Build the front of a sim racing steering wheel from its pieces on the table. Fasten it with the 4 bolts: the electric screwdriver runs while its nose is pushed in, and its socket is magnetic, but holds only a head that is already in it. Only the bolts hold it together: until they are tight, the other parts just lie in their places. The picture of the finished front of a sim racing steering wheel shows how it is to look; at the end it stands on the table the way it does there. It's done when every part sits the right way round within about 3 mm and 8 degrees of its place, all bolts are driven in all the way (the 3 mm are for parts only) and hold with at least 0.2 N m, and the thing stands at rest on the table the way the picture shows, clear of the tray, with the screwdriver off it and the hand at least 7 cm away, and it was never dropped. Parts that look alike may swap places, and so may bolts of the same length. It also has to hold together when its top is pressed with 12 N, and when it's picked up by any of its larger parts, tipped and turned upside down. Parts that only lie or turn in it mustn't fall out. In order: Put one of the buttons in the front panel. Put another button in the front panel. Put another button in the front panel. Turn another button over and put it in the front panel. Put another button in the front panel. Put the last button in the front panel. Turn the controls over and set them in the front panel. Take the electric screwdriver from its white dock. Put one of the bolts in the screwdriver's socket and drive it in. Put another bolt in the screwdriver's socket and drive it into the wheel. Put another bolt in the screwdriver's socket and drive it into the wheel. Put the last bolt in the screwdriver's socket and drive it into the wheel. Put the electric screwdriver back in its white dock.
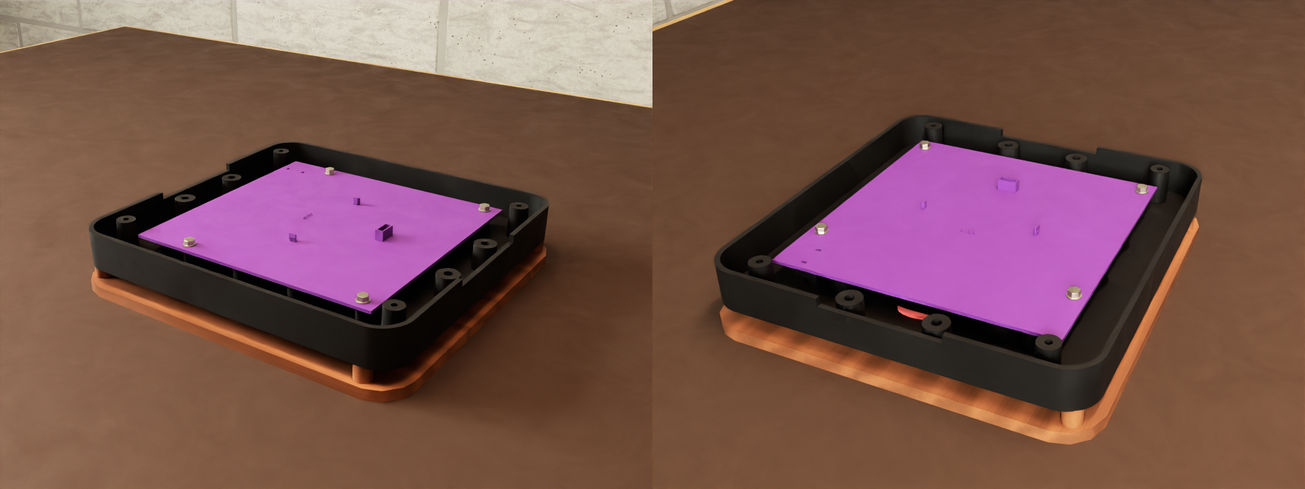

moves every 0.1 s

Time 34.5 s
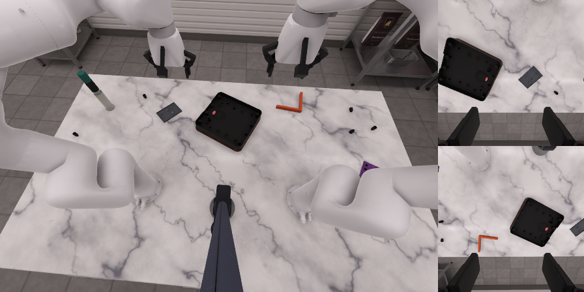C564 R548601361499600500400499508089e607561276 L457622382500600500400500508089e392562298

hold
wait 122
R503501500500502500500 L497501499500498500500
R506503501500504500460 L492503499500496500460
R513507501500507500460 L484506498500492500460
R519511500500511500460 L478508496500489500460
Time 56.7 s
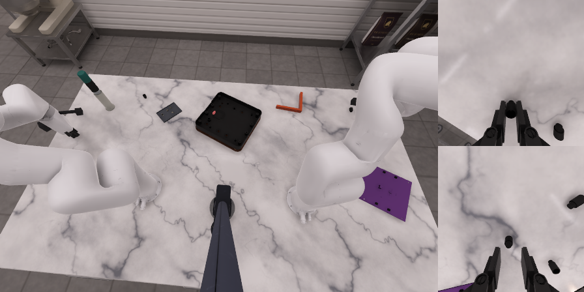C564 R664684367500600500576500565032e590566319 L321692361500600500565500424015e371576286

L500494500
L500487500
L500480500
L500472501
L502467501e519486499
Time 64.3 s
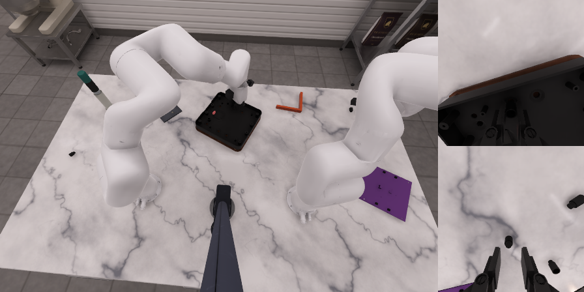C564 R664684367500600500576500565032e590566319 L518687400500600500565500424015e462576324

L500505500
L500500500
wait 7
L500501500
L500502500
L500503500
hold
hold
L500503499
L499503499
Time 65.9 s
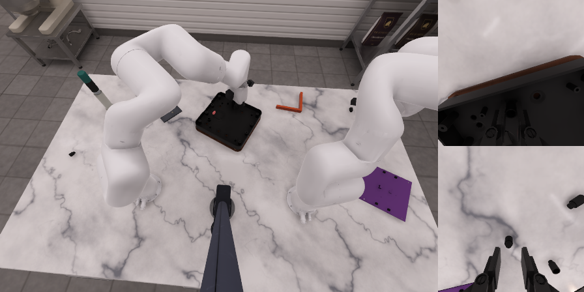C564 R664684367500600500576500565032e590566319 L518687400500600500565500424015e462576324

hold
hold
hold
hold
L500502500
L500502500500500500500
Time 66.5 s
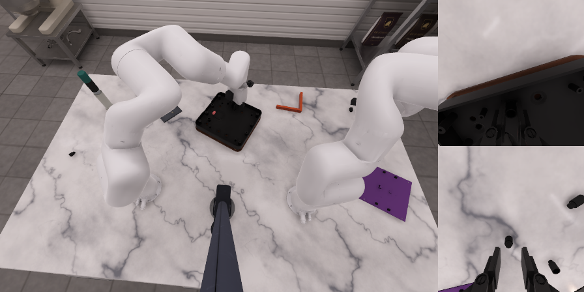C564 R664684367500600500576500565032e590566319 L518688400500600500565500424015e462577324

L500503500
L500502500
L500503500
L500503500
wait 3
L499503499
hold
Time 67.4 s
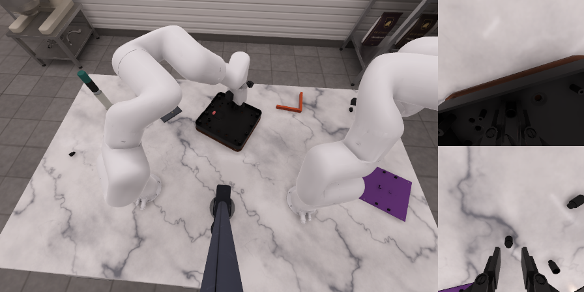C564 R664684367500600500576500565032e590566319 L518689400500600501565500424015e462577325

L499502499
L500500500
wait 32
L500500500500500500514
L500500500500500500504
hold
hold
hold
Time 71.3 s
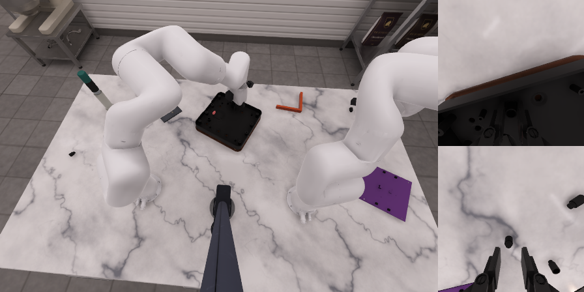C564 R664684367500600500576500565032e590566319 L518689400500600500565500424020e462577325

hold
L500499500
L500497500
L500491500
L500484501
L497478500500500500513
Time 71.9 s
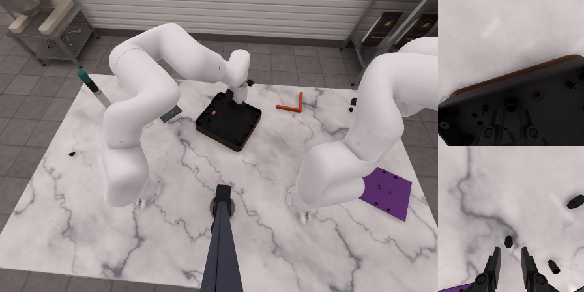C564 R664684367500600500576500565032e590566319 L517685400500600500565500424020e461575324

L491476498
L481479495500500500500
L470484494
L460491493
L452496492
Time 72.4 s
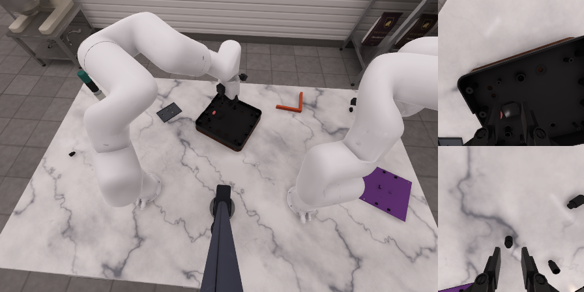C564 R664684367500600500576500565032e590566319 L505676397500600501565500424032e451567319

L449499492
L447500493
L446499492
L449498491
L450499490
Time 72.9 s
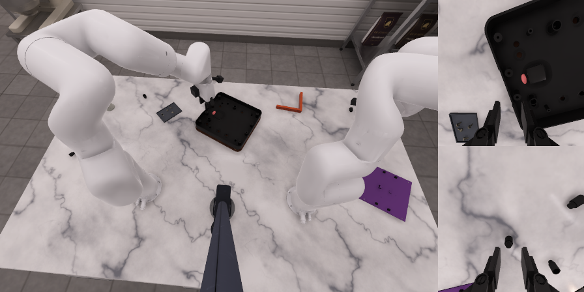C564 R664684367500600500576500565032e590566319 L478675393501600501565500424032e434560313

L449499491
L449498492
L449499492
L451500492
L450500491
